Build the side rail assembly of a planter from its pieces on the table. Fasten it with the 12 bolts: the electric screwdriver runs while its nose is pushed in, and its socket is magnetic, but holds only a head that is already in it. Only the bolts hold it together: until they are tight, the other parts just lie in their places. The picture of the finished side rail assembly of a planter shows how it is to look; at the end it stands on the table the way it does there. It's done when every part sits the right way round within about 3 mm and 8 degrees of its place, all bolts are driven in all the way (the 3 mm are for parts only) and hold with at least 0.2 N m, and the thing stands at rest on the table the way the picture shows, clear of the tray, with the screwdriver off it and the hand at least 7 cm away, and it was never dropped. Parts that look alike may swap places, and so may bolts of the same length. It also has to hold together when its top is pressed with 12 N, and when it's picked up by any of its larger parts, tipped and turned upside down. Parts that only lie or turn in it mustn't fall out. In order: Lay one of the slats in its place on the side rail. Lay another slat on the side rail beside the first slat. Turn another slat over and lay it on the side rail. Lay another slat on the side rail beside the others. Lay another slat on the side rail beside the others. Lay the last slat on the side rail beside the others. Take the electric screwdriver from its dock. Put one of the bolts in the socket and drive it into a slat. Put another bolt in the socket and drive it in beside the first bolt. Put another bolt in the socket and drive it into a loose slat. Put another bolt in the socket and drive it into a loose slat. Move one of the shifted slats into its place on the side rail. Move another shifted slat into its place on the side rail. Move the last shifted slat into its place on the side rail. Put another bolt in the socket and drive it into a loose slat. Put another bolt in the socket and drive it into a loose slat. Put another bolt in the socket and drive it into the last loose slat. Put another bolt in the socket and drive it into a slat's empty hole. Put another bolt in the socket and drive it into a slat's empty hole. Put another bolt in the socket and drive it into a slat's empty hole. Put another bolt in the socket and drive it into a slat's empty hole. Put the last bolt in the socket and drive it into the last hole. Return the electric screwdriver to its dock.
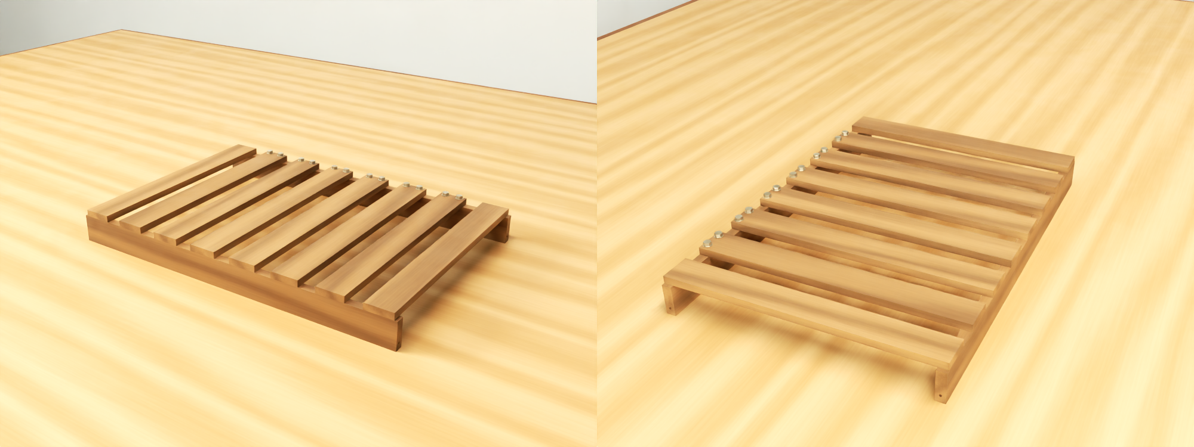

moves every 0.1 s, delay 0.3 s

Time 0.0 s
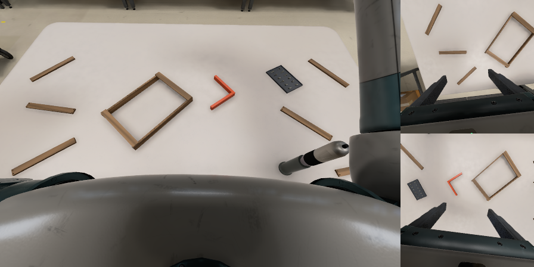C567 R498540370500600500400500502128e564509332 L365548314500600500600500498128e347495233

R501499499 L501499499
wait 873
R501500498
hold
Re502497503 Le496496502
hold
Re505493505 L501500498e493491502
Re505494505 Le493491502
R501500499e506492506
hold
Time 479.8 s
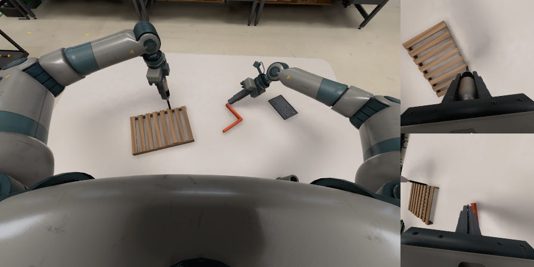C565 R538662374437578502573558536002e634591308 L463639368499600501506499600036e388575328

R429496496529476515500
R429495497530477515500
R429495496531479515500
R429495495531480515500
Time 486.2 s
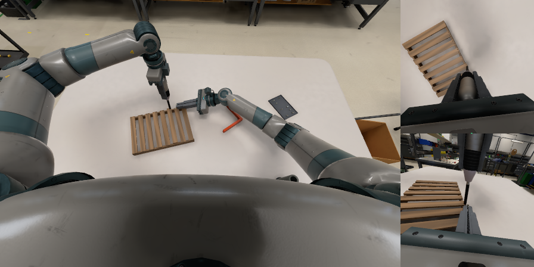C565 R472665370407536505505500600002e592625306 L463639368499600501506499600036e388575328

hold
hold
hold
hold
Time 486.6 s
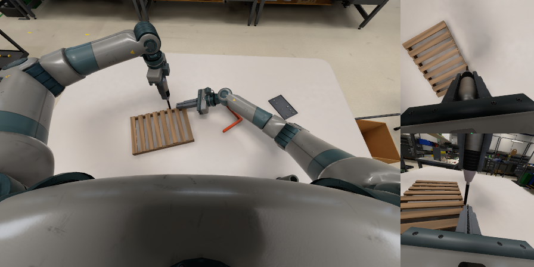C565 R472665370407536505505500600002e592625306 L463639368499600501506499600036e388576328

hold
hold
hold
hold
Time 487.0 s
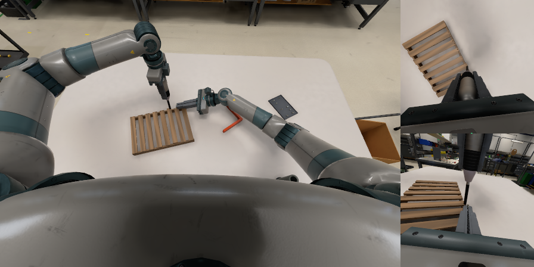C565 R472665370407536505505500600002e592625306 L463639368499600501506499600036e388576328

hold
hold
hold
hold
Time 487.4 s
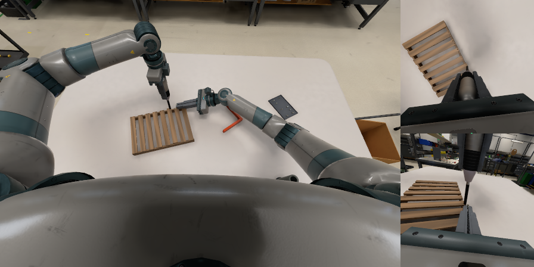C565 R472665370407536505505500600002e592625306 L463639368499600501506499600036e388576328

hold
hold
hold
hold
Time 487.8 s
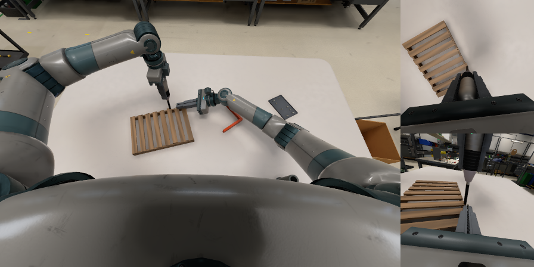C565 R472665370407536505505500600002e592625306 L463639368499600501506499600036e388576328

hold
hold
hold
hold
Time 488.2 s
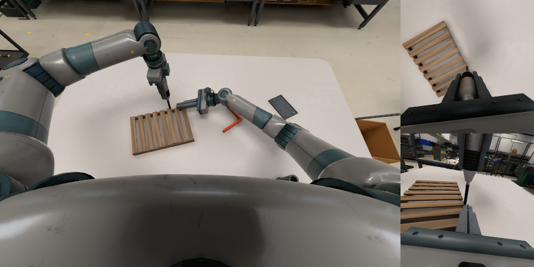C565 R472665370407536505505500600002e592625306 L463639368499600501506499600036e388576328

hold
hold
hold
hold
